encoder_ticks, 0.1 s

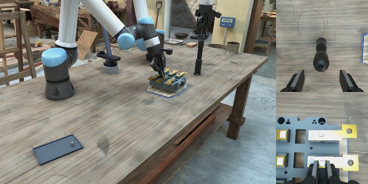R joints 37 12 125 157 100 30, 428 -27 102, 38 6 -92, 10 -99 -2, 11. L joints -7 -13 112 99 90 -7, 463 331 278, 0 0 -100, 0 -100 0, 56. Camera 1072 -979 520, -59 69 -42, 76 65 1
2469,2189,3469,3832,3185,2384,11,1973,1897,3321,3171,3072,1973,56

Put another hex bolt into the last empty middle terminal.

2469,2189,3469,3832,3185,2384,25,1973,1897,3321,3171,3072,1973,56
